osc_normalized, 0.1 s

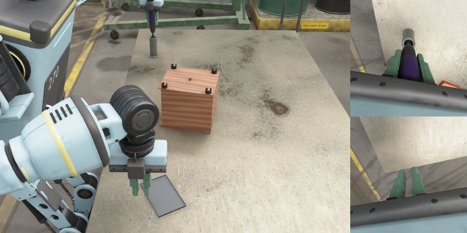R 401 -440 311, 0 0 -100, 100 0 0, 13. L 328 774 192, 0 0 -100, 97 -25 0, 30. Base. Camera 485 -937 881, -2 80 -60, 100 2 0

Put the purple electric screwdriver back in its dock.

[0.000, 0.000, 0.000, 0.000, 0.000, 0.000, 0.76, -0.002, 0.000, -0.027, 0.000, 0.000, 0.000, 0.99, 0.000, 0.000, 0.000]
